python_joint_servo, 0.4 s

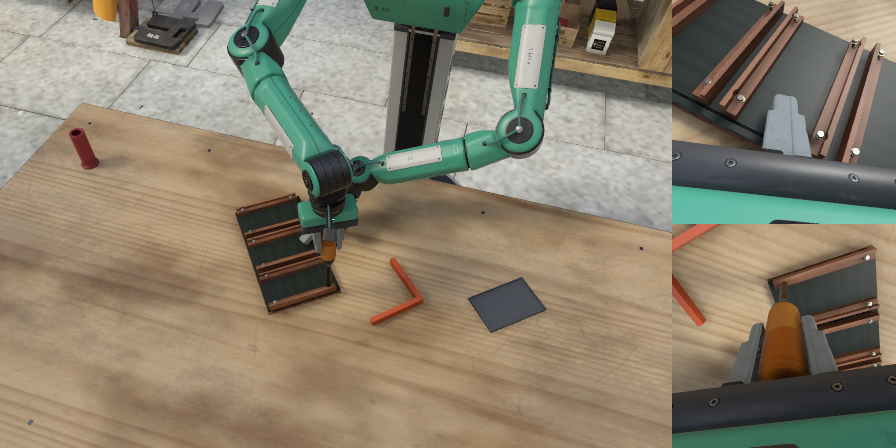R joints 72 8 -77 54 -111 88 15, 727 -35 183, 0 0 -100, 50 -86 0, 33. L joints 50 10 -98 77 -14 -41 -94, 615 -129 30, 72 -46 -51, -54 -84 0, 0. Torso joints 735. Base. Camera 1411 192 1122, -61 -19 -77, -30 95 0
right.servo_j([1.252, 0.134, -1.345, 0.950, -1.936, 1.528, 0.260])
right.gripper.move(0.033)
left.servo_j([0.869, 0.170, -1.706, 1.350, -0.245, -0.724, -1.636])
left.gripper.move(0.000)
torso.move(0.735)
base.move(0.000, 0.000, 0.000)

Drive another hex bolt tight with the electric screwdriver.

right.servo_j([1.247, 0.132, -1.345, 0.942, -1.935, 1.520, 0.253])
right.gripper.move(0.023)
left.servo_j([0.870, 0.164, -1.716, 1.331, -0.219, -0.716, -1.644])
left.gripper.move(0.003)
torso.move(0.734)
